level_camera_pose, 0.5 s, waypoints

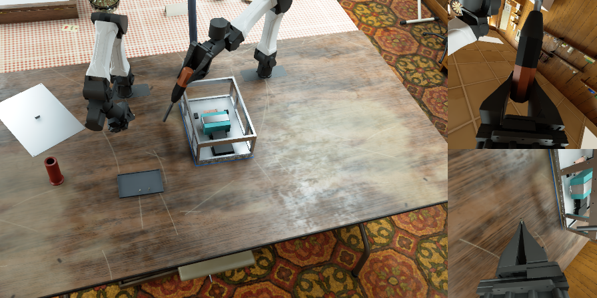R -220 1230 1114, 53 84 15, 84 -54 2, 2. L -38 1028 1113, -53 -7 -85, 83 19 -53, 34. Camera 2071, 7 78 63, 100 -9 0
R445807529553584515584446502002 L490757528447493415583519447034

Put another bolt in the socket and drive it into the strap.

R454804528565574517570450449000 L491757528447493415583519447024
